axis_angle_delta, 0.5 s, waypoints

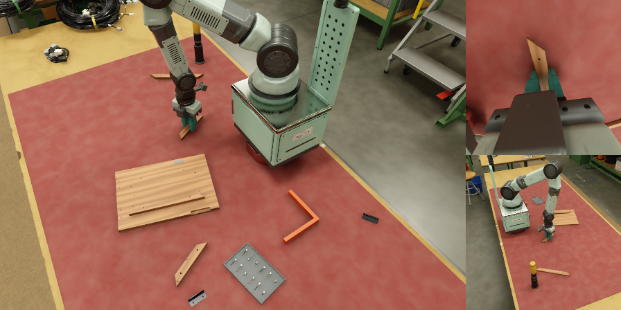R 216 -244 774, 0 -1 -100, 49 -87 1, 22. Camera 552 655 1690, -33 -57 -76, -86 51 -1

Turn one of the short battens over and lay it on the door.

position: 0.6 0.3 4.2; rotation: -0.03 0.00 -1.00 2.5; gripper: 0.0
